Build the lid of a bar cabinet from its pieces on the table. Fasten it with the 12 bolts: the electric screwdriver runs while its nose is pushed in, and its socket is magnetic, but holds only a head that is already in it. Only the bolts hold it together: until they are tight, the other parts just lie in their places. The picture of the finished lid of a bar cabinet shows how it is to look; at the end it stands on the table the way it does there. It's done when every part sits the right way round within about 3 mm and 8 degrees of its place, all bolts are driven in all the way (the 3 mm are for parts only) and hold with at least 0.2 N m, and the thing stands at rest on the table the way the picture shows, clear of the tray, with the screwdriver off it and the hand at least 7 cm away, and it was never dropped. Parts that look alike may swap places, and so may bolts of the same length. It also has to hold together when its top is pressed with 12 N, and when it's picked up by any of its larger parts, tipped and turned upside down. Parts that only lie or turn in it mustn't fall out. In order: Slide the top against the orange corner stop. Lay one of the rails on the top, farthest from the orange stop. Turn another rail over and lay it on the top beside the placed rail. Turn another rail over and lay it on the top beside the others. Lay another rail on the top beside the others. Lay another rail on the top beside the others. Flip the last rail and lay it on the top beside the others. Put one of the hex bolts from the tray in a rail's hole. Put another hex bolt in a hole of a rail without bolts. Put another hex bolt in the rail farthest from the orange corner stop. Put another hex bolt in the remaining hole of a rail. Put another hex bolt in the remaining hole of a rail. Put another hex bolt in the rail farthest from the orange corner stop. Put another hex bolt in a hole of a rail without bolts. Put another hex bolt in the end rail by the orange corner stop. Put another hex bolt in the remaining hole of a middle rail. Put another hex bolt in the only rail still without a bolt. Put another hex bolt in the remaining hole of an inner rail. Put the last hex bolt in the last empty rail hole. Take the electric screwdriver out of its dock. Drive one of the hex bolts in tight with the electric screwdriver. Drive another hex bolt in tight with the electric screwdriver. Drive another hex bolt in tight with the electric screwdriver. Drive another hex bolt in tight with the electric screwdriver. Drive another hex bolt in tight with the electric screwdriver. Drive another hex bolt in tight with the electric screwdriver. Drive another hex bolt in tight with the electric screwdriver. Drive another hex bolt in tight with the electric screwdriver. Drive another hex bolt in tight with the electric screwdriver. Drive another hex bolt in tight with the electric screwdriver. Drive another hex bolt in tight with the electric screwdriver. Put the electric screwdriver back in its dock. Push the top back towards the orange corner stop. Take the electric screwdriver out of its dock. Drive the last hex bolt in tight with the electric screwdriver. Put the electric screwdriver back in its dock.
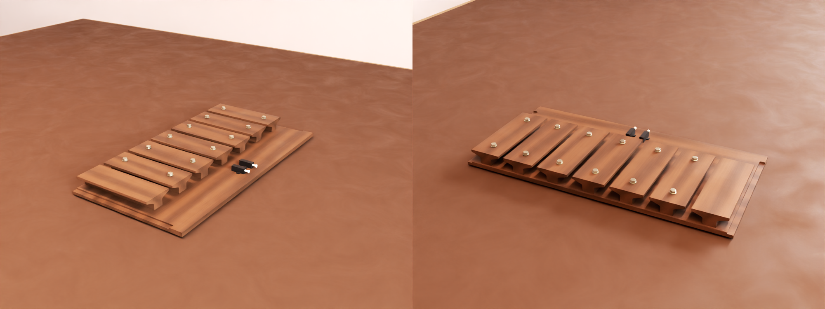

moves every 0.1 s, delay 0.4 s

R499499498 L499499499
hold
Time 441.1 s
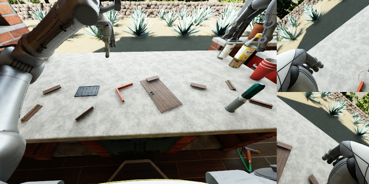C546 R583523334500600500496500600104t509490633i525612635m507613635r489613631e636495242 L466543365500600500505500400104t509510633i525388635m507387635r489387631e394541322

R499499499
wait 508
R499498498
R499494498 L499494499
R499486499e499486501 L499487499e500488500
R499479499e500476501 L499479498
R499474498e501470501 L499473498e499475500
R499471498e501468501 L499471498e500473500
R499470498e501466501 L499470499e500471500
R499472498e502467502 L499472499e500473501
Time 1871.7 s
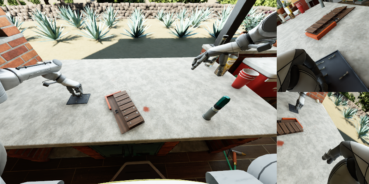C546 R587566356500600500421500562104t509490633i526612635m507612636r489543571e643509262 L381635370502599484401500487000t519456622i520444623m507453573r489455565e369551302

Lt499496498
Lt499496498
Lt499496498
Lt499496499
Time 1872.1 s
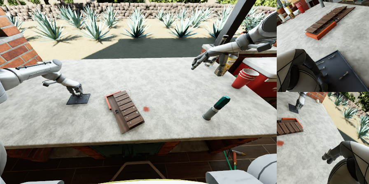C546 R587566356500600500421500562104t509490633i526612635m507612636r489543571e643509262 L381635370502599484401500487000t519456622i520444623m507453573r489455565e369551302

Lt499496499
Lt499496498
Lt499497498
Lt499497498
Lt499497498
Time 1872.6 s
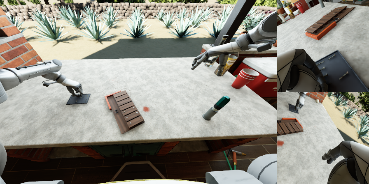C546 R587566356500600500421500562104t509490633i526612635m507612636r489543571e643509262 L381635370502599484401500487000t519456622i520444623m507453573r489455565e369551302

Lt499496498
Lt499496498
Lt499496499
Lt499496499
Lt499496498
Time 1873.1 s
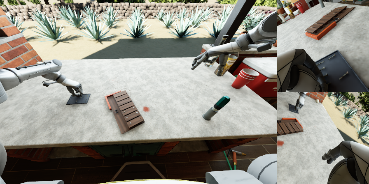C546 R587566356500600500421500562104t509490633i526612635m507612636r489543571e643509262 L381635370502599484401500487000t519456622i520444623m507453573r489455565e369551302

Lt499497498
Lt499497498
Lt499496498
Lt499496498
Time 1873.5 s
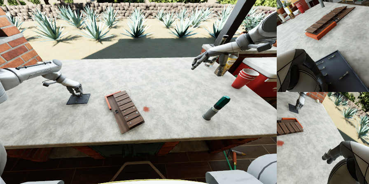C546 R587566356500600500421500562104t509490633i526612635m507612636r489543571e643509262 L381635370502599484401500487000t519455622i520444623m507453573r489455565e369551302

Lt499496498
Lt499496498
Lt499496498
Lt499496499
Lt499496499
Lt499496498
Lt499497498
Lt499497498
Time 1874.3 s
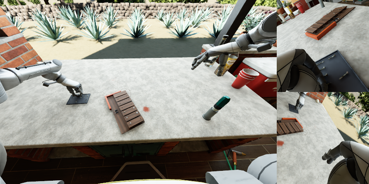C546 R587566356500600500421500562104t509490633i526612635m507612636r489543571e643509262 L381635370502599484401500487000t519456622i520444623m507453573r489455565e369551302

Lt499497498
Lt499496498
Lt499496498
Lt499496499
